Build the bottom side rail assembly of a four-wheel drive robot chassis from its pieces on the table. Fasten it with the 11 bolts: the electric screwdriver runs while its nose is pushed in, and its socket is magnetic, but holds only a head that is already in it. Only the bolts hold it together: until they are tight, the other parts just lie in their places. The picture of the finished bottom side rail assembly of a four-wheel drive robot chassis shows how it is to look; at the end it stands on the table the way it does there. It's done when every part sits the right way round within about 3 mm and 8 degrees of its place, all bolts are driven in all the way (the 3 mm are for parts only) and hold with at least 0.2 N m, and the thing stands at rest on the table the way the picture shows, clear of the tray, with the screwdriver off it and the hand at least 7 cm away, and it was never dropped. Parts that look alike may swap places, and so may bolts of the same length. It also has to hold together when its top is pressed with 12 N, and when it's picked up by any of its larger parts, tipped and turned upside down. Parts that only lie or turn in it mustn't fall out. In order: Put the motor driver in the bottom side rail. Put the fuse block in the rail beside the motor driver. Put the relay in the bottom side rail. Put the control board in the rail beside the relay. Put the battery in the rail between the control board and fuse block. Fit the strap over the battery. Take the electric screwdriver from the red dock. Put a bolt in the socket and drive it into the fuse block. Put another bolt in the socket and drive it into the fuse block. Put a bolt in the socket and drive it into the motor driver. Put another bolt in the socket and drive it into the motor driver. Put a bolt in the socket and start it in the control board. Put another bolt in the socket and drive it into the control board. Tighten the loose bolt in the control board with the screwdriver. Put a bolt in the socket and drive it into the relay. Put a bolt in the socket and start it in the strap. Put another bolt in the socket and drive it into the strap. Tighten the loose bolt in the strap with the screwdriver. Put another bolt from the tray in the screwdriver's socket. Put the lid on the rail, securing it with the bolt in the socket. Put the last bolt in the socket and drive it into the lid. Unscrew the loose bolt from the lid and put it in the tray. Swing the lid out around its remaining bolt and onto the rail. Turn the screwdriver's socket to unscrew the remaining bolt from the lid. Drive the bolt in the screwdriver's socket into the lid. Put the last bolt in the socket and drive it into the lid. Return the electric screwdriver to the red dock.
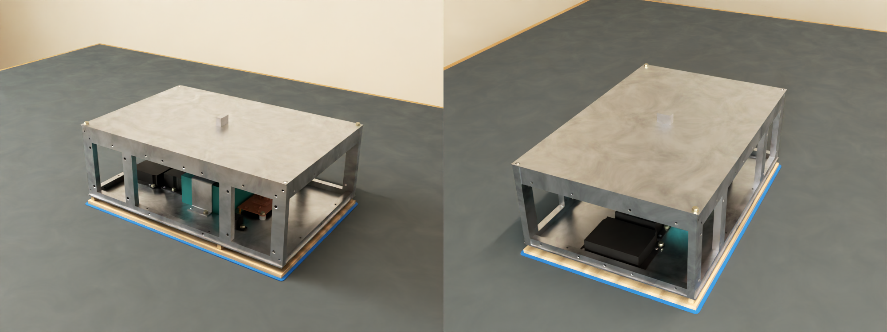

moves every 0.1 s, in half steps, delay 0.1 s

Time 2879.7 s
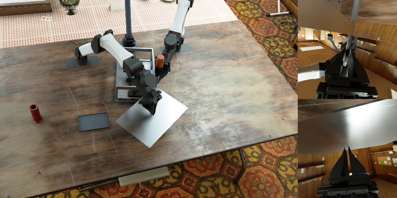C551 R531794464555568451565503576007 L536789510464523410593501463017

L497496501499504502500
L497496501500510500500
L497496501500518500500
L498496499498528499500
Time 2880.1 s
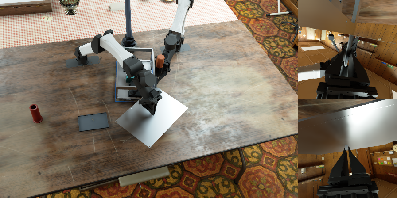C551 R531794464555568451565503576007 L536788510462523411592501461018

L498500499499534497500
L498502499500538496500
L498504499500538496500
L497506501501538498500
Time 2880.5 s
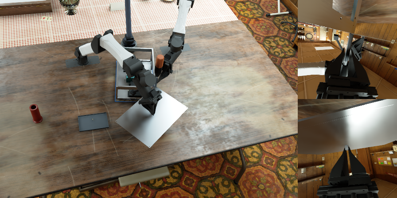C551 R531794464555568451565503576007 L536788510445523420582500443017

L499506502501538498500
L499506502499538497500
L497504501500540496500
L497506501500540496500
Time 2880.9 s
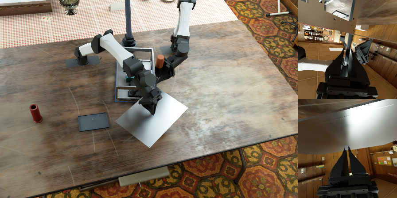C551 R531794464555568451565503576007 L537788509427523436566500425017

L497506501502536496500
L498506504501530498500
L498502504501520498500
hold
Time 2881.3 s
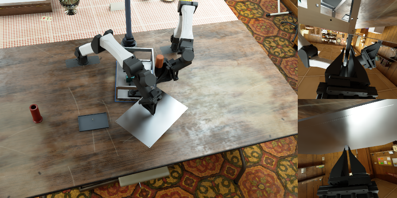C551 R531794464555568451565503576007 L536788509414524455547499412018

L498502499500504500500
hold
L500500500500502500483
hold
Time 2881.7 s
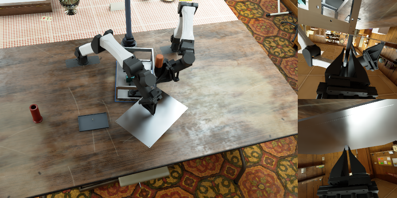C551 R531794464555568451565503576007 L536788509412524458543500410017

L499500502
hold
hold
hold
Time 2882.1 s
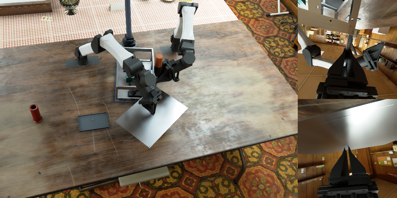C551 R531794464555568451565503576007 L536788509412524459542499409011

hold
hold
L500500500500498500500
L501498498500492500500
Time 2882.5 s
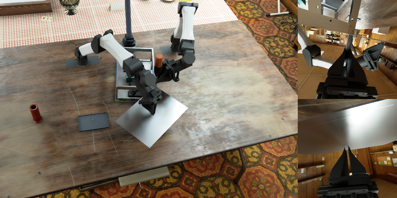C551 R531794464555568451565503576007 L536788509412524459542499409011

L504498497500482500500
L504498496499470502500
L506496496501464503500
L506496496500460504500
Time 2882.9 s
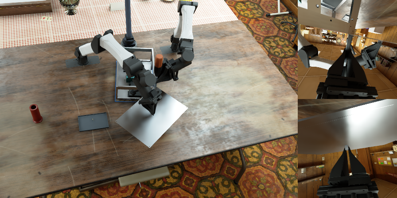C551 R531794464555568451565503576007 L536788509415524453548499412011

L505496498500460504500
L505496498500460504500
L504496497501460503500
L503496499501460503500
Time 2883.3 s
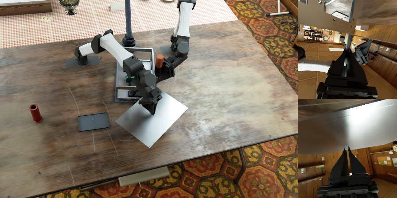C551 R531794464555568451565503576007 L537788509431523432570501429011

L504496500499460502500
L504496500498462504500
L504496502500464504500
L502496501501470503500
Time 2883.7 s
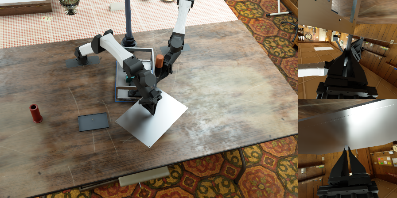C551 R531794464555568451565503576007 L537788510448524418585500447011

L501496503499480502500
L499496502499490502500
hold
hold
